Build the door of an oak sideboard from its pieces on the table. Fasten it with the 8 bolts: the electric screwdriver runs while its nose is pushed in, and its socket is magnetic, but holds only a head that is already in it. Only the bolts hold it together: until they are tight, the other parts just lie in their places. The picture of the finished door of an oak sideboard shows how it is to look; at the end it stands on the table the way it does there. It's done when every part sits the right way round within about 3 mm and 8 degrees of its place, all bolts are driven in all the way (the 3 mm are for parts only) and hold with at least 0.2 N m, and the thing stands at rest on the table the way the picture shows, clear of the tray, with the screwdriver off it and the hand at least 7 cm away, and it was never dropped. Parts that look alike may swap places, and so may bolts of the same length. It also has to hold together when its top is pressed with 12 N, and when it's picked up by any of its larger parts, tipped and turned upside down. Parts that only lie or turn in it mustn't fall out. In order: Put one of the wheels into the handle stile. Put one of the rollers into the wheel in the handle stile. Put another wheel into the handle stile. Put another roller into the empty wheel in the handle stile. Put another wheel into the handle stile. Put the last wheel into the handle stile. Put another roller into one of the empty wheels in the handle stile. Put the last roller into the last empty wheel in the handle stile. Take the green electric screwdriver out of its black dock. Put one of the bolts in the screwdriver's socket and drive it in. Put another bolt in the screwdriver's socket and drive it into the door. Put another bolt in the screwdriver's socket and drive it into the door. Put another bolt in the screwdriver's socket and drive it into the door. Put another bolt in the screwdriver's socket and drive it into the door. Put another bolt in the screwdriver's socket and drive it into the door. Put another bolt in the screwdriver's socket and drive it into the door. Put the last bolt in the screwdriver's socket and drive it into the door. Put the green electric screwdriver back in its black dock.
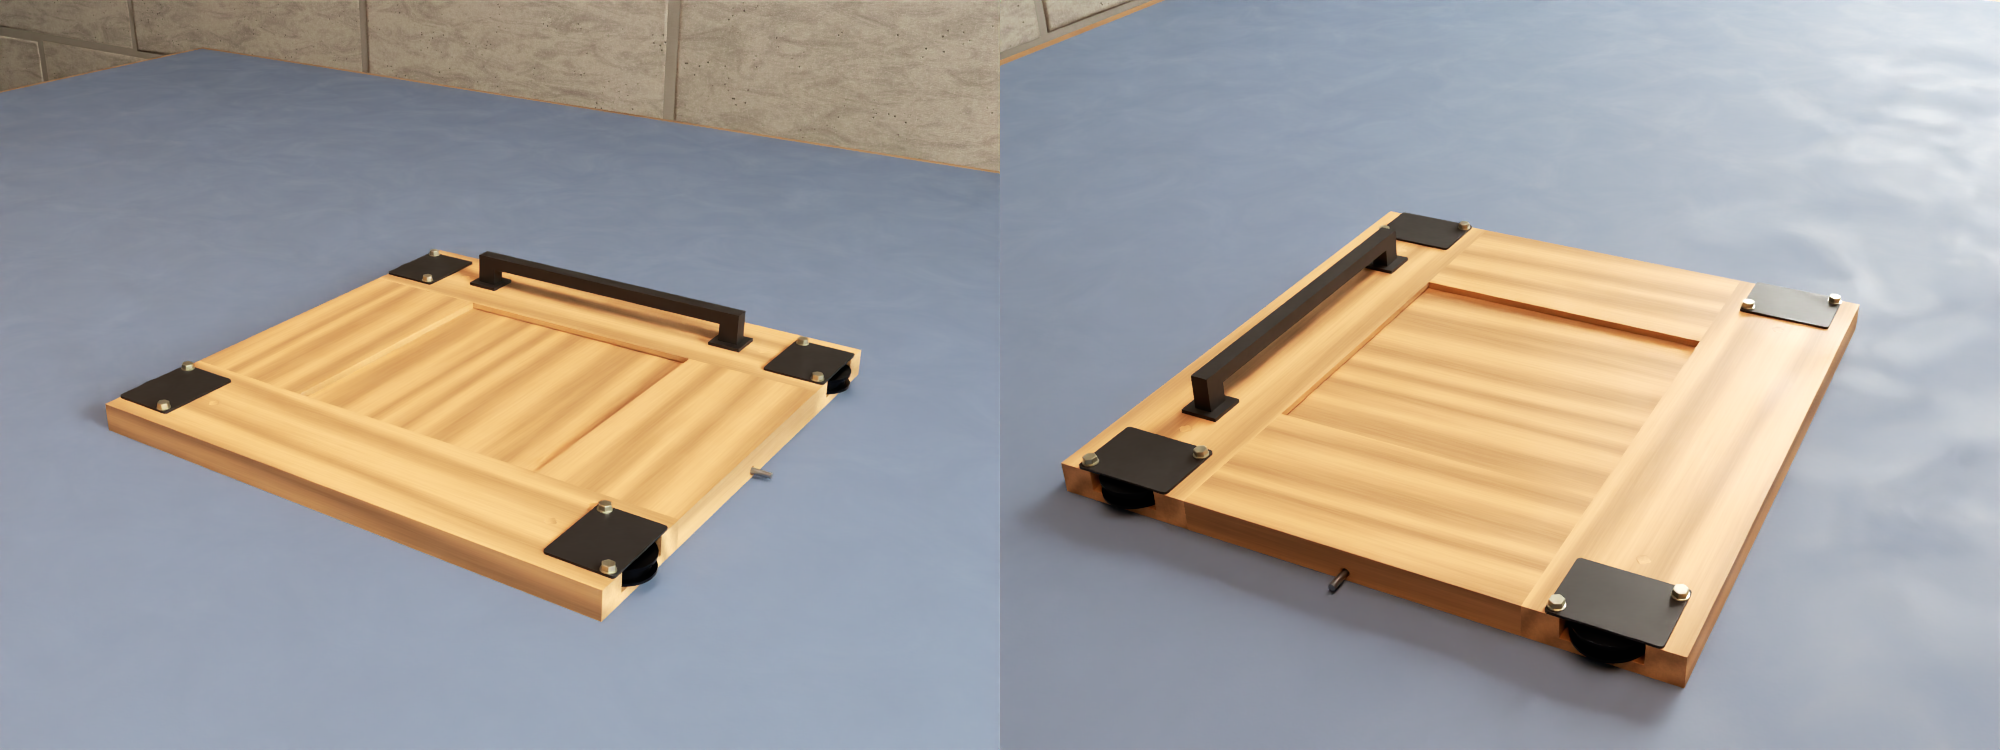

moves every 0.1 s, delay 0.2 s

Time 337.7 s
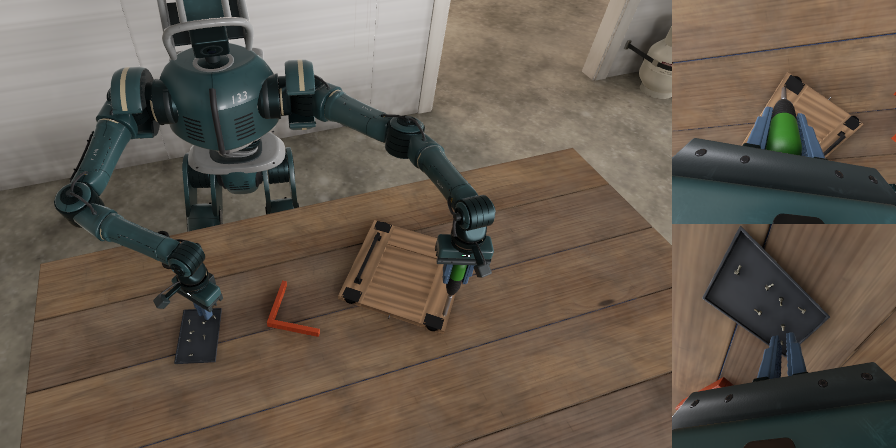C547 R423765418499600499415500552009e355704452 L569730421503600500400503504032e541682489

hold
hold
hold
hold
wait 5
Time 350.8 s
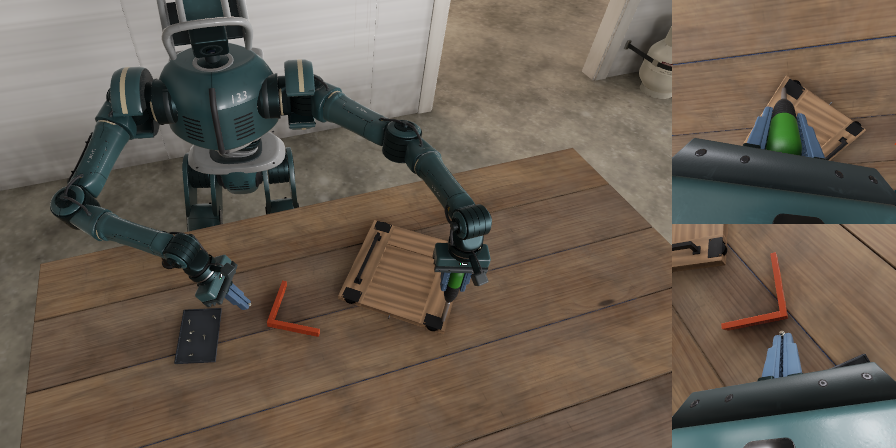C547 R448755420556582492483502401002e350708454 L569735419503600500400503504032e540684488

R500501500
hold
hold
hold
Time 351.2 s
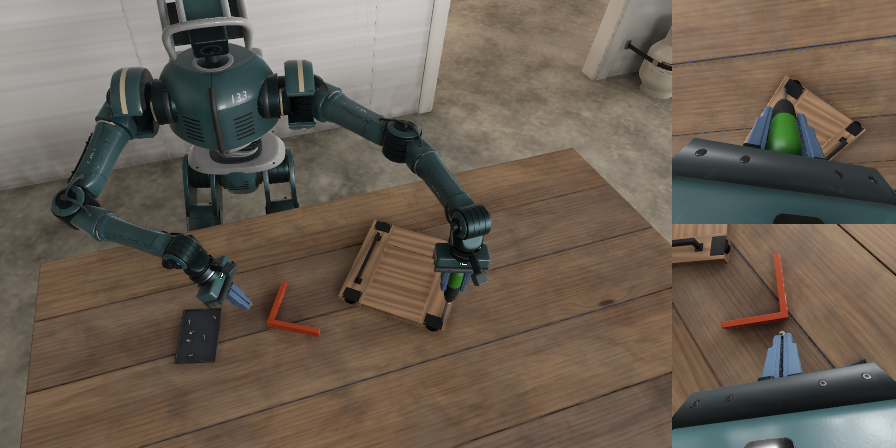C547 R448755420557582491485500401002e350709454 L569735419503600500400503504032e540684488

L501504500500499500500
L501500500500498500500
L501498500500497500500
L500499500
L500498500500499500500
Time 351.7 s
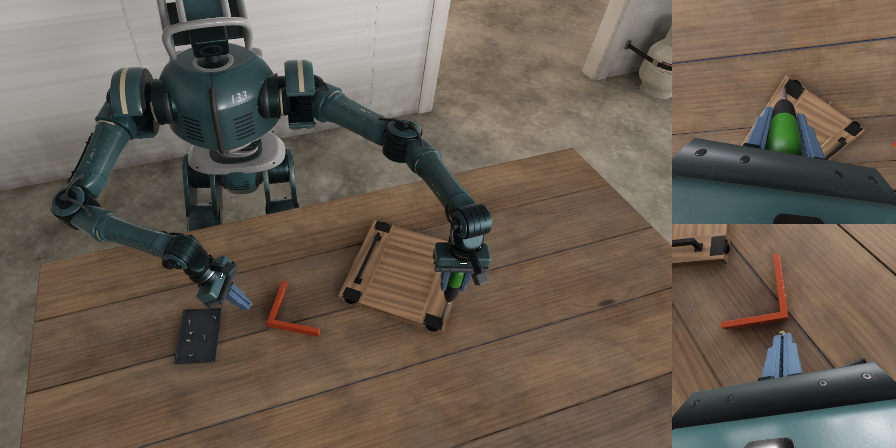C547 R448755420557582491485500401002e350709454 L569735420503600500400503502032e540684488

L500497500500499500500
L500495501
L500493501
L500491501
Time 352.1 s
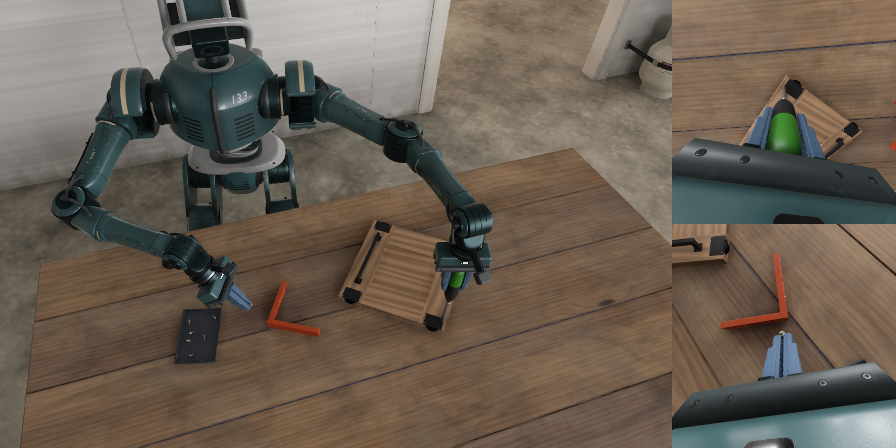C547 R448756420557582491485500401002e350709454 L569734419502600500400502500032e540684488

L499492501500501500500
L499494503500503500500
L500497505500503500500
L500498503500502500500
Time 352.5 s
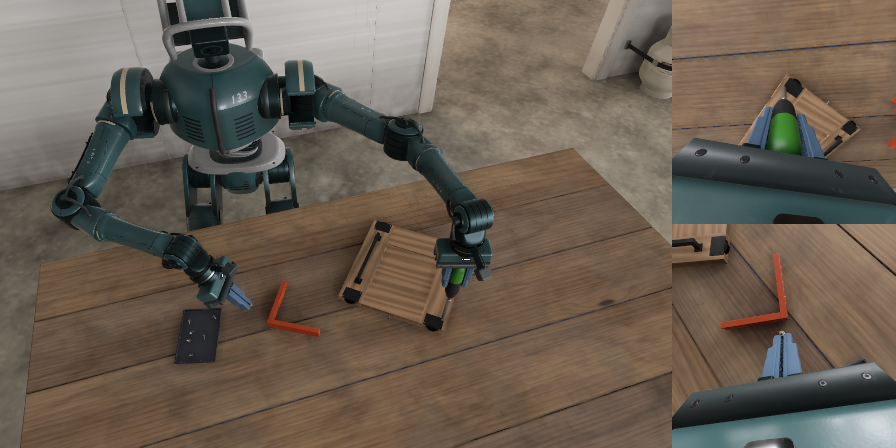C547 R448756420557582491485500401002e350709454 L569731420503600500400503501032e541682489

L500499501
hold
hold
hold
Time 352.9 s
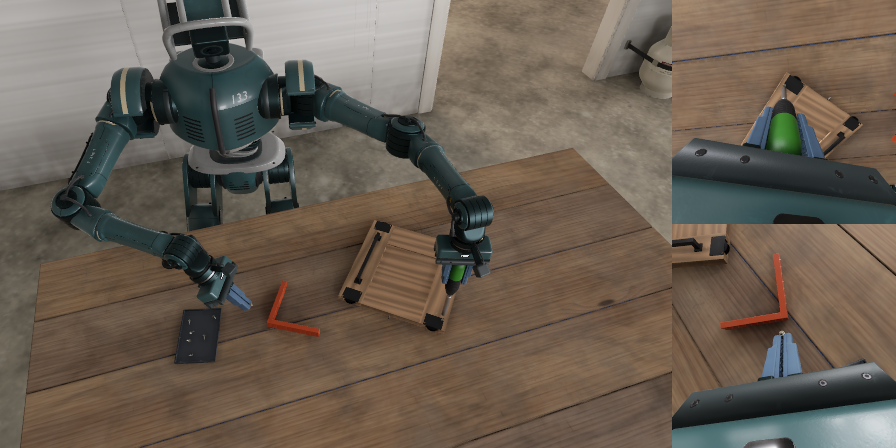C547 R448756420557582491485500401002e350709454 L569731421503600500400503504032e542682490

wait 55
L498497500500500501500
L495492500501500502500
L487486499501501503500
L478482498501501505500
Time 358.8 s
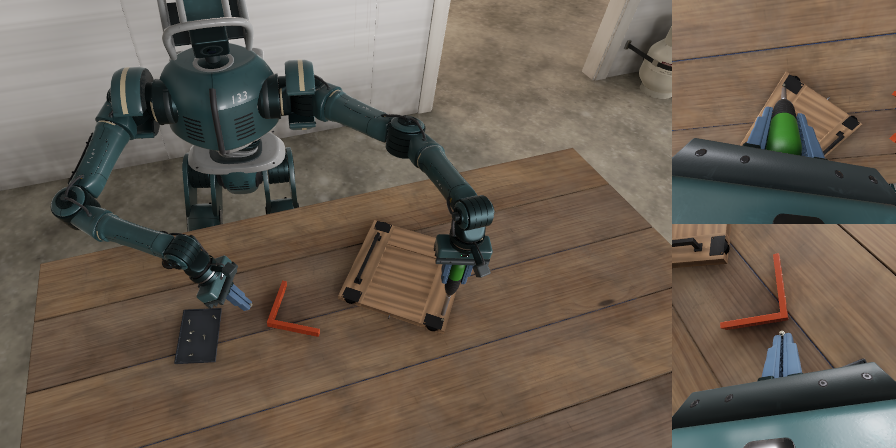C547 R448756420557582491485500401002e350709454 L568730421502600500400502504032e542682490

L469480499501501507500
L459480499501501510500
L454482499501501511500
L451486498502501510500
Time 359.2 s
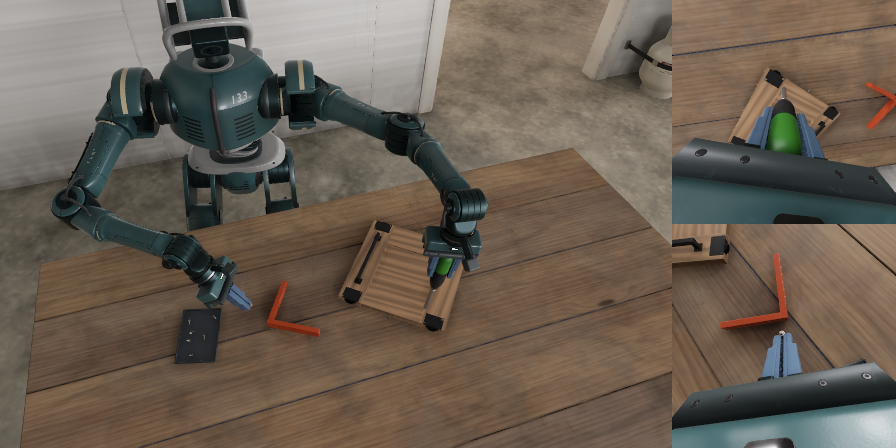C547 R448756420557582491485500401002e350709454 L557723420493600502400493505032e541680489

L449489498502501510500
L448491497502501511500
L450493497502501511500
L449495496501501511500
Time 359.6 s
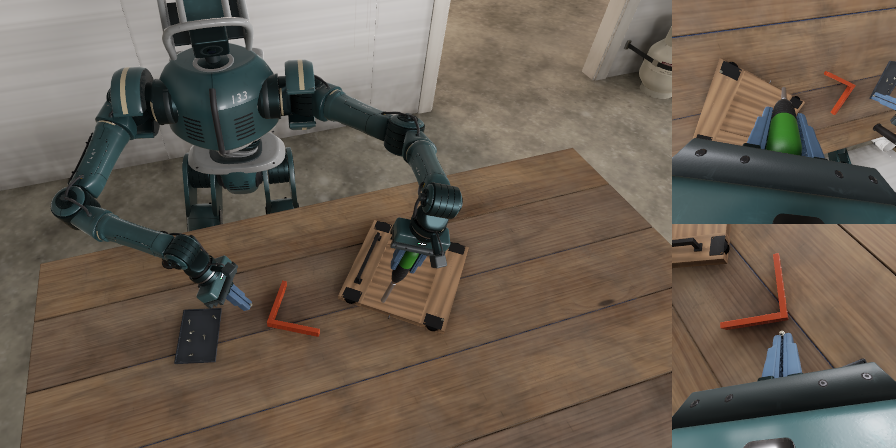C547 R448756420557582491485500401002e350709454 L535717420478597504403477506032e541680489

L449497497501501511500e496504495
L450499499501501511500
L450502500501501511500
R500501500 L450506500501501510500
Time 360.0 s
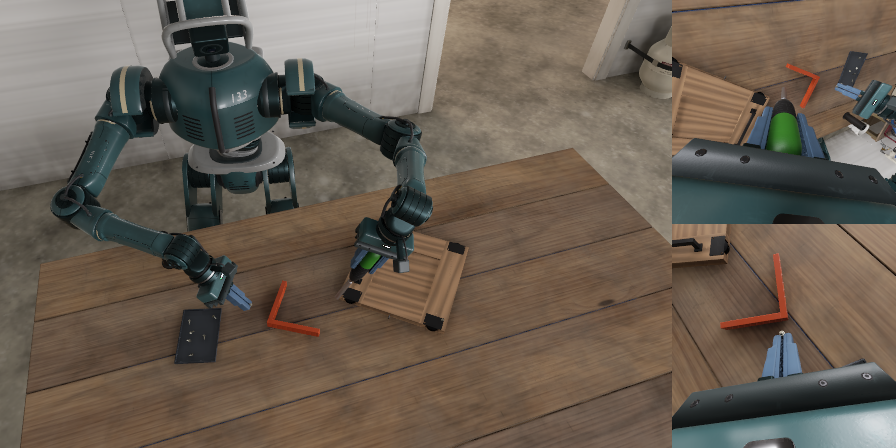C547 R448755420557582491485500401002e350708454 L513715418462592507408462507032e539682486

L450506499501501510500
L452508499501500510500
L457510499501500510500
L465512499501501508500
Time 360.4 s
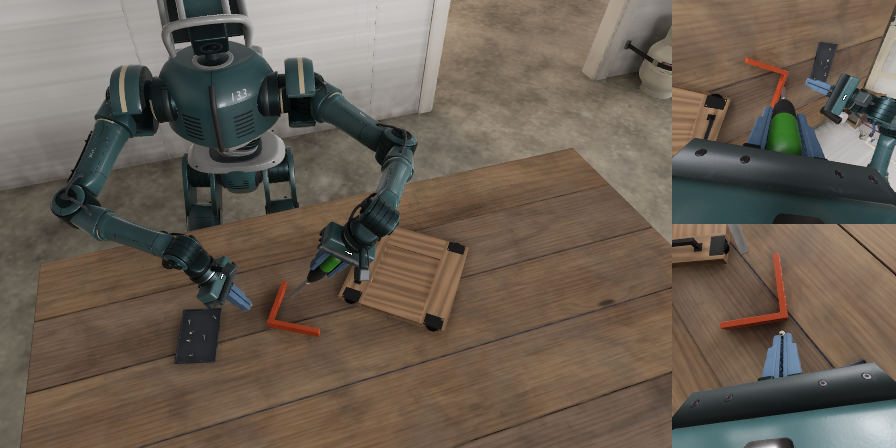C547 R448756420557582491485500401002e350708454 L491718418449585509415448508032e536687484

L475512499501501506500
L485509500500500504500
L492505501
L498501501500500501500
